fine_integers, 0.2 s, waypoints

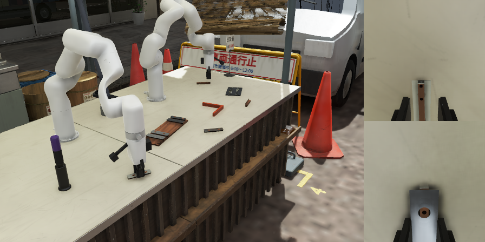R 609 -361 31, 0 1 -100, -90 44 0, 26. L 161 759 66, 0 -1 -100, 61 -79 1, 31. Camera 1492 -1143 757, -58 70 -41, 78 63 -3
60932,-36082,3070,-16611,26635,72,2643,16144,75879,6630,29686,10060,-40,3069

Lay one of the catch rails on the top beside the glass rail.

60923,-36094,3073,-16597,26630,61,0,16059,76035,5840,29687,10304,-9,3068
